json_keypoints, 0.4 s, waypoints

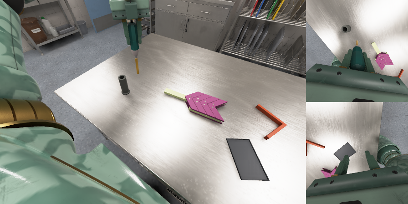R 380 -268 225, 0 0 -100, -99 -17 0, 50. L 491 362 297, 0 0 -100, 77 -64 0, 30. Base. Head 36 52. Camera 175 45 495, 50 36 -79, 59 -81 0
{"right": {"points": [380.2, -268.5, 344.9, 414.4, -262.4, 224.9, 345.8, -274.4, 224.9]}, "left": {"points": [490.6, 361.9, 417.4, 510.1, 346.2, 297.4, 471.6, 378.2, 297.4]}, "base": [0.0, 0.0, 0.000], "head": [0.632, 0.906]}

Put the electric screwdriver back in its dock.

{"right": {"points": [380.1, -268.6, 344.9, 414.3, -262.6, 224.9, 345.8, -274.6, 224.9]}, "left": {"points": [454.7, 440.0, 419.3, 462.2, 434.3, 299.3, 446.6, 447.3, 299.4]}, "head": [0.631, 0.906]}
